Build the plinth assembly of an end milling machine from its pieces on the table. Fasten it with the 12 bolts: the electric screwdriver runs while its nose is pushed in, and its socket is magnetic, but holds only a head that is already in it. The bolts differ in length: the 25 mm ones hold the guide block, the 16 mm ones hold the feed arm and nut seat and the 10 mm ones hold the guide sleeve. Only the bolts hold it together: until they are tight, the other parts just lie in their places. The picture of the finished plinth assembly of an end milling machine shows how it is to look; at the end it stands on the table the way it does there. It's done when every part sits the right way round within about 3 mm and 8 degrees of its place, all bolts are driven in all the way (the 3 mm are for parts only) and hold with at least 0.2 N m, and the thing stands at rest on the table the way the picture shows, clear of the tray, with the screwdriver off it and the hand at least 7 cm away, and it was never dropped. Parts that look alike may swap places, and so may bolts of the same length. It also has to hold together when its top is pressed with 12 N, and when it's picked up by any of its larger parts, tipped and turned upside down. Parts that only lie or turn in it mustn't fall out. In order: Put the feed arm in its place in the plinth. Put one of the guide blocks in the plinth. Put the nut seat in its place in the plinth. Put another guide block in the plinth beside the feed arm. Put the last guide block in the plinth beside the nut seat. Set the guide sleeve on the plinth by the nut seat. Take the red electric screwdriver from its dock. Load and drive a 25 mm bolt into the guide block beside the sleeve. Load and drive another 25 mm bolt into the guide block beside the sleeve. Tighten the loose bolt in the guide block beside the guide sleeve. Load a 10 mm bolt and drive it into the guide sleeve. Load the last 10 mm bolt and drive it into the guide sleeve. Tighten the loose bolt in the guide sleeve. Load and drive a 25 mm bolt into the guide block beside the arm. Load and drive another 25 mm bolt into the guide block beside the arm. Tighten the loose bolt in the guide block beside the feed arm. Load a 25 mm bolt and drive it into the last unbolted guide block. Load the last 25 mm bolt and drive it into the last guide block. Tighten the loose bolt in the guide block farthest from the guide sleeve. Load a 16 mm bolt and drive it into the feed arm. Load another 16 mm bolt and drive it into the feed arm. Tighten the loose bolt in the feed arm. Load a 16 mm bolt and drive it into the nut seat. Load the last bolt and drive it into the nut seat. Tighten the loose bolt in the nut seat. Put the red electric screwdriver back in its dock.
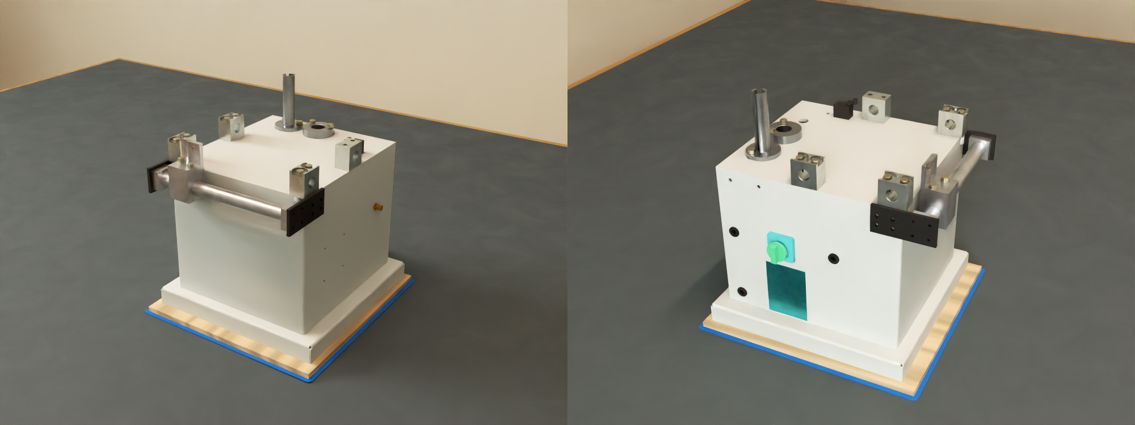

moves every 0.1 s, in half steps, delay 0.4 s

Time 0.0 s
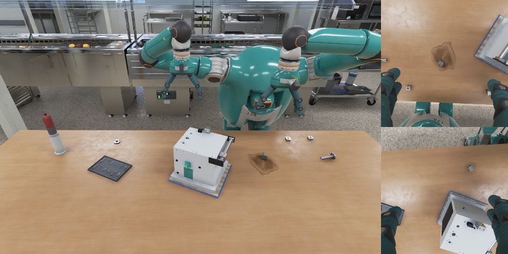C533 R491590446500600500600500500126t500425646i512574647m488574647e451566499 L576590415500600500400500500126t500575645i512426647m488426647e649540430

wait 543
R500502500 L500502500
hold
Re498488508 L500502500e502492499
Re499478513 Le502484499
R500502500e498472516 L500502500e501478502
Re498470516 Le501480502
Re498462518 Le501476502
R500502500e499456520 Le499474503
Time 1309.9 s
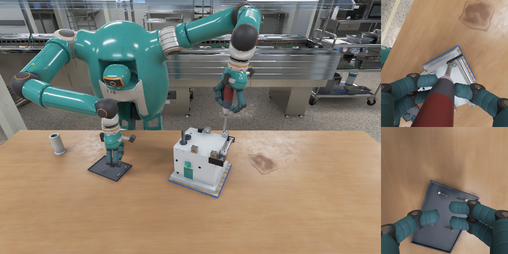C533 R429644407500600500498500400013t500484629i512514631m488514630e358572424 L532587413492599513554516417021t500519629i512483630m488480630e550522479

hold
hold
hold
hold
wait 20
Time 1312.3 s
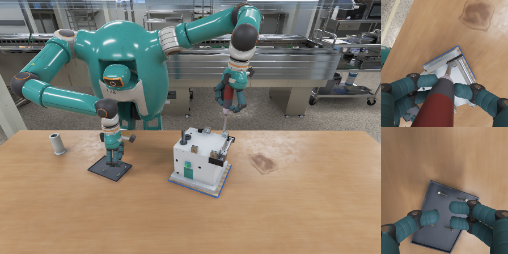C533 R429644407500600500498500400013t500484629i512514631m488514630e358572424 L532587413492599513554515417021t500519629i512483630m488479629e551522479

L500498500
L499496498
L499494498
L498496497
hold
L502500499
hold
L502500503
L499500503
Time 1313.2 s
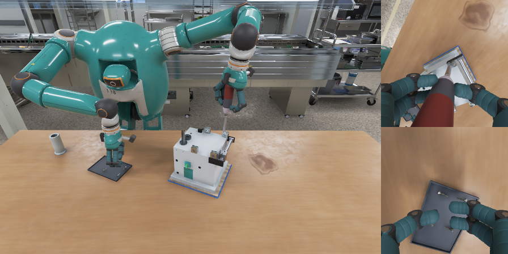C533 R429644407500600500498500400013t500484629i512514631m488514630e358572424 L532586413492599513554516417021t500519629i512483630m488479629e550522478

L497500502
L494500499
hold
L501498497
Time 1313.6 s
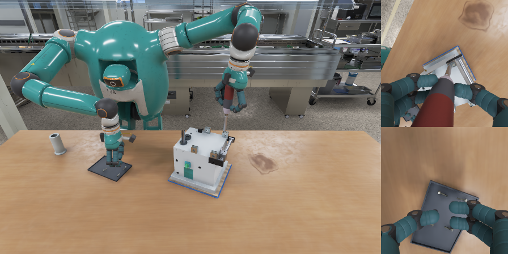C533 R429644407500600500498500400013t500484629i512514631m488514630e358572424 L532586413492599513554516417021t500519629i512483630m488479629e550522478

L503498498
hold
L501500502
L499500503
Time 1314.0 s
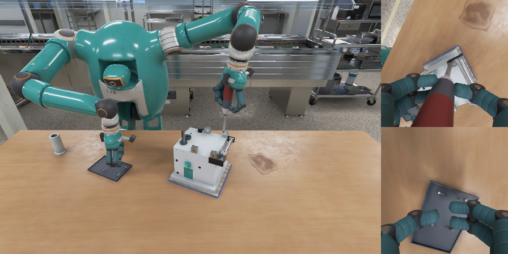C533 R429644407500600500498500400013t500484629i512514631m488514630e358572424 L531587413492599513554516417021t500519629i512483630m488479629e550522478

L498500501
hold
L499500498
Lm500510495
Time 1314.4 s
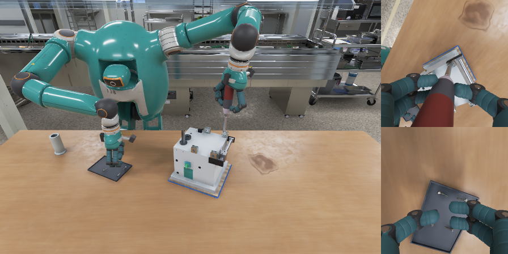C533 R429644407500600500498500400013t500484629i512514631m488514630e358572424 L532587413492599513554516417021t500519629i512483630m488479629e550522478

hold
hold
hold
hold
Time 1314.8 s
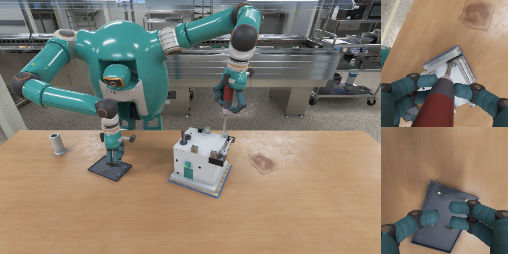C533 R429644407500600500498500400013t500484629i512514631m488514630e358572424 L531587413492599513554516417021t500519629i512483630m488479629e550522478

hold
hold
hold
hold
hold
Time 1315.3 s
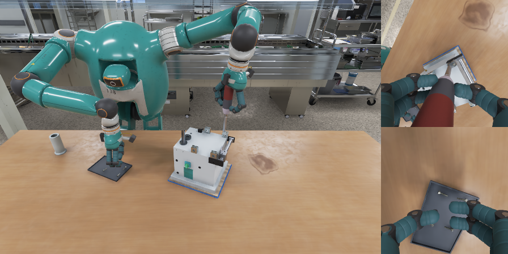C533 R429644407500600500498500400013t500484629i512514631m488514630e358572424 L531587413492599513554516417021t500519629i512483630m488479629e550522478

hold
hold
hold
hold
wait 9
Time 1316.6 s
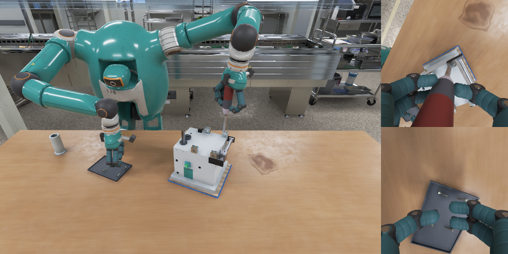C533 R429644407500600500498500400013t500484629i512514631m488514630e358572424 L531587413492599513554516417021t500519629i512483630m488479629e550522478

hold
hold
hold
hold
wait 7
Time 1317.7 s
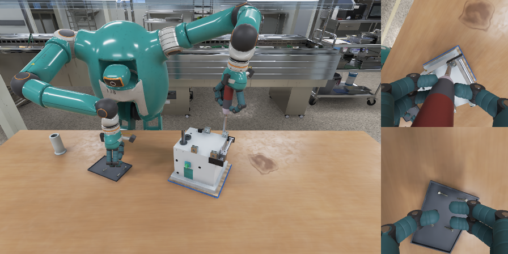C533 R429644407500600500498500400013t500484629i512514631m488514630e358572424 L531587413492599513554516417021t500519629i512483630m488479629e550522478

hold
hold
hold
hold
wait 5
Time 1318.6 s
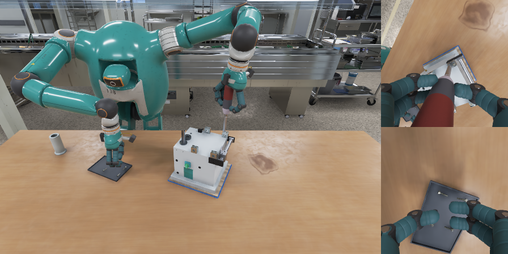C533 R429644407500600500498500400013t500484629i512514631m488514630e358572424 L531587413492599513554516417021t500519629i512483630m488479629e550522478

hold
hold
hold
hold
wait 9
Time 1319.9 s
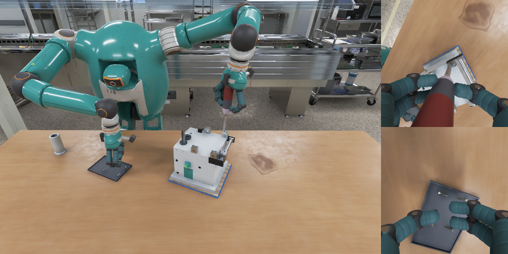C533 R429644407500600500498500400013t500484629i512514631m488514630e358572424 L531587413492599513554516417021t500519629i512483630m488479629e550522478

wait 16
Rt500499500i500499500
R501504502t500500499m500499500 L500502500
R504512502t500502498i500497499m500497499 L501504502
R506524501500498500500t500505497i500495498m500495498 L501506502
R510532501t500507497i500494497m500494497 L501508502
R510532501500498500500m500495498 L501508502
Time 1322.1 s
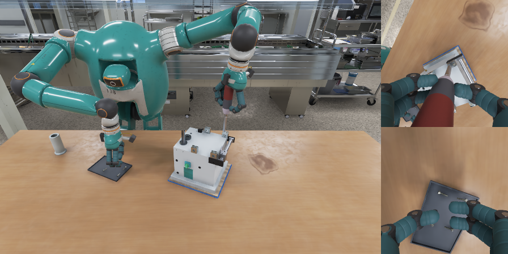C533 R429644408500600500498500400013t500484629i512513631m488514630e358572424 L531587413492599513554516417021t500519629i512483630m488479629e550522478

R506528501500498500500t500498503i500503502m500502502 L501508502
R501522502 L501510502
R500514500 L501510502
L503510501
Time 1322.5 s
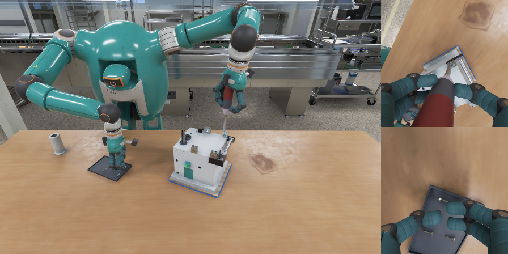C533 R431650408500600500499500400001t500490626i512508628m488508628e360576425 L531587413492599513554515417021t500519628i512483630m488479629e550522478

R502502499
hold
hold
hold
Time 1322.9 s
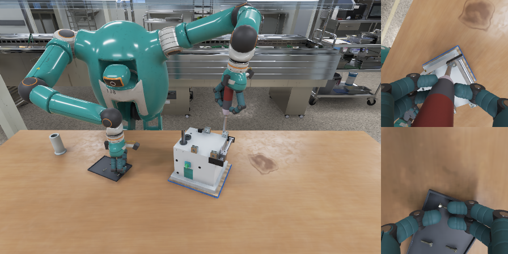C533 R431653408500600500500500400008t500487630i512512630m488511630e361577426 L531588413492599513554515417021t500519628i512483630m488479629e550522478

L500508500
hold
L501510502
hold
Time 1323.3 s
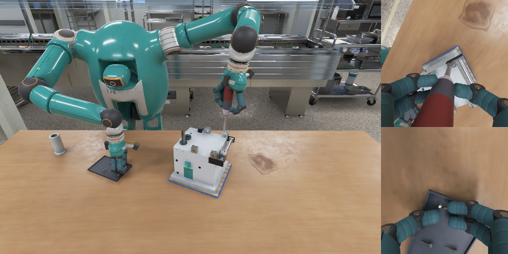C533 R431653408500600500500500400008t500487630i512512630m488512631e361577426 L532588413492599513554515417021t500519628i512483630m488479629e550522478

hold
Ri500501501
hold
hold
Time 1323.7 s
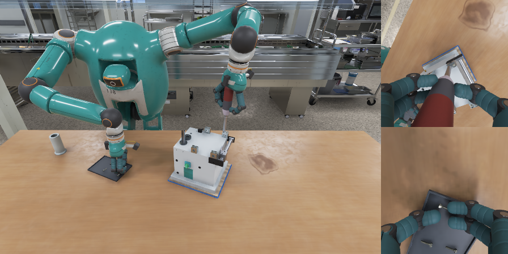C533 R431653408500600500500500400008t500487630i512512630m488512631e361577426 L531588413492599513554515417021t500519628i512483630m488479629e550522478

hold
hold
hold
hold
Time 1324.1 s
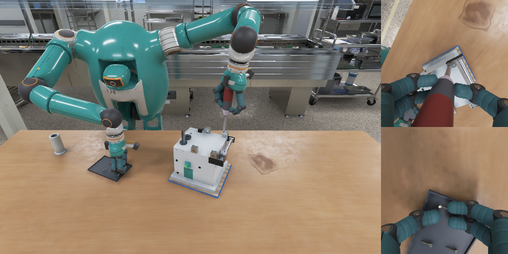C533 R431653408500600500500500400008t500486630i512512630m488512631e361577426 L532588413492599513554515417021t500519628i512483630m488479629e550522478

hold
Ri500502501
hold
hold
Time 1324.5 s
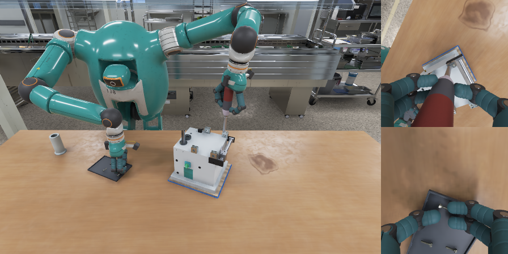C533 R431653408500600500500500400008t500486630i512512630m488512631e361577426 L532588413492599513554515417021t500519628i512483630m488479629e550522478

hold
hold
hold
R499504498
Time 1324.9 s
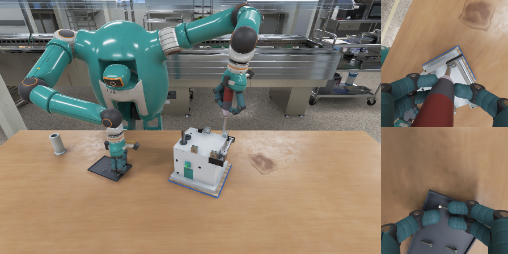C533 R431653408500600500500500400009t500486630i512512630m488512631e361577426 L532588413492599513554515417021t500519628i512483630m488479629e550522478

hold
R498502501i500501502
R497502502
hold
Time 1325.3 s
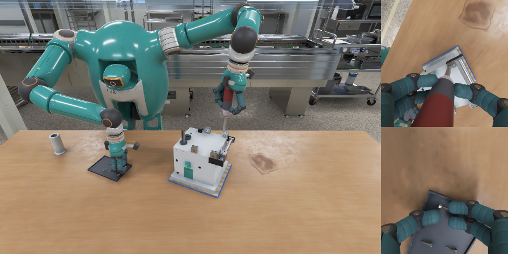C533 R431653408500600500500500400009t500486630i512512630m488512631e361577426 L532588413492599513554515417021t500519628i512483630m488479629e550522478

R496504501
R497504502
R498502501i500500499
Ri500499499
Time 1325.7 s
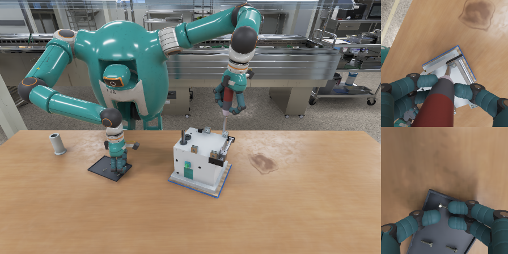C533 R431653408500600499500499400009t500486630i512513631m488512631e360577426 L532588413492599513554515417021t500519628i512483630m488479629e551522478

Rt500505500i500493499m500495500
Ri500494500
Rt500505500i500494500m500495500
Rt500504500i500495500m500495500
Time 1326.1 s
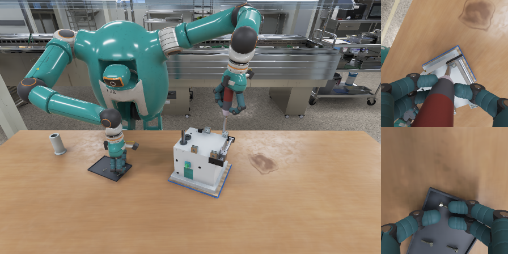C533 R430654408500600500500500400009t500486630i512513631m488512631e360578426 L532588413492599513554515417021t500519628i512483630m488479629e551522478

R500502500t500502500i500499500m500499500
R500504500t500501499i500498499m500498499
R500506500t500502498i500497498m500498499
hold
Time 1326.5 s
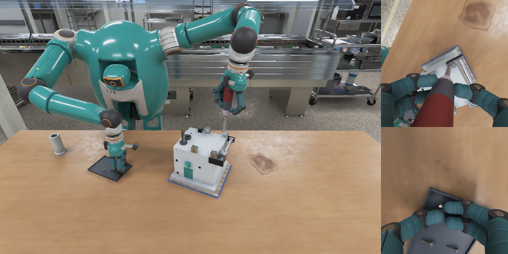C533 R430654408500600500500500400000t500492630i512506631m488506631e360578426 L532588413492599513554515417021t500519628i512483630m488479629e551522478

hold
hold
hold
hold
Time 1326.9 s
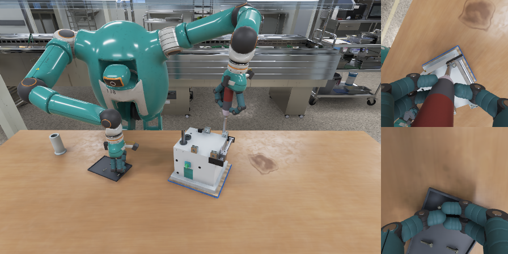C533 R430654408500600500500500400000t500493629i512504630m488504630e360578426 L532588413492599513554515417021t500519628i512483630m488479629e551522478

hold
Re506480494
hold
R500502500 L500508500
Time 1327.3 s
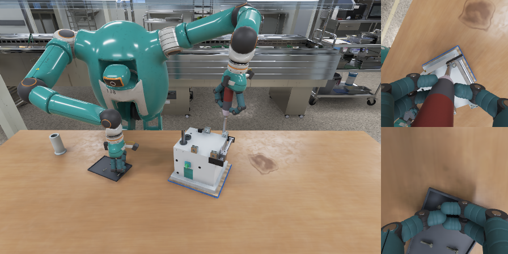C533 R430654408500600500500500400000t500493629i512504630m488504630e360578426 L532588413492599513554515417021t500519628i512483630m488479629e551522478

R500496500 L500510500
R500486500
R502472499 L501508502t500489494
R500466500
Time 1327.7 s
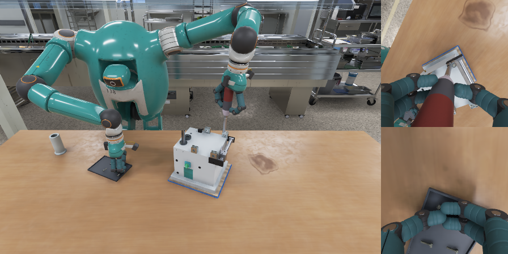C533 R430654408500600499500499400000t500494629i512503630m488504630e360575425 L532589413492599513554515417021t500519628i512483630m488479629e550522478

R499472498 L501510502
R499484498
R502494499
hold
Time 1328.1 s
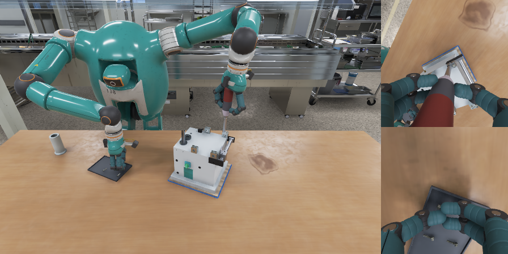C533 R430649409500600500500500400000t500494629i512503630m488504630e360572424 L532589413492599513554515417021t500519628i512483630m488479629e551522478

hold
hold
hold
hold
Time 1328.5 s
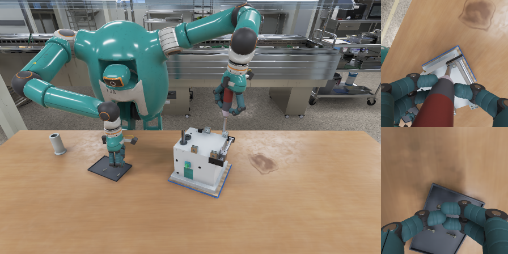C533 R430647408500600500500500400000t500494629i512503630m488504630e359571424 L532589413492599513554515417021t500519628i512483630m488479629e551522478

hold
hold
L502510499
hold
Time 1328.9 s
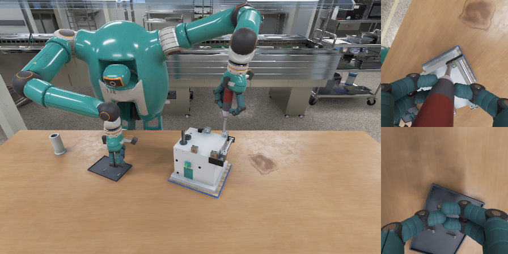C533 R430647408500600500500500400000t500494629i512503630m488504630e359571424 L531589413492599513554515417021t500519628i512483630m488479629e551522478

L501508502
hold
hold
L501508502500502500500
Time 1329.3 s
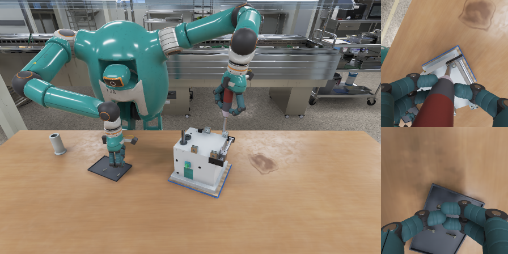C533 R430647408500600500500500400000t500494629i512503630m488504630e359571424 L532589413492599513554516417021t500519628i512483630m488479629e550522478

hold
hold
hold
hold
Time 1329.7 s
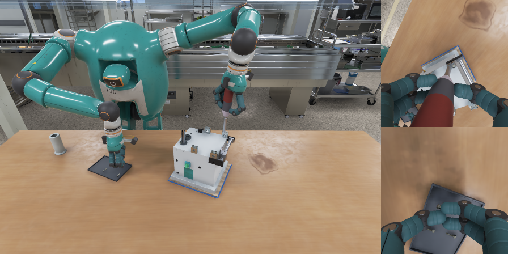C533 R430647408500600500500500400000t500494629i512503630m488504630e359571424 L531589413492599513554515417022t500520628i512483630m488479629e551523478

L501510502
hold
hold
hold
